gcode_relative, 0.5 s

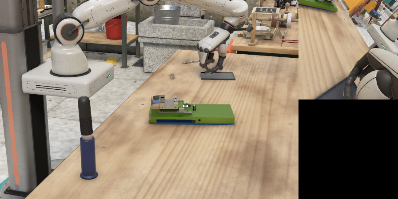R 604 273 782, 0 0 -100, -72 -69 0, 0, tips 25 58 154, 27 74 156, 9 64 89, -14 61 80, -31 59 72. Base. Camera 955 -1794 1415, -28 90 -34, 96 29 0

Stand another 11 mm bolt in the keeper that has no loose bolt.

G91 G1 X16.1 Y-42.6 Z37.9 A-0.1 B0.0 C3.0 S0.0
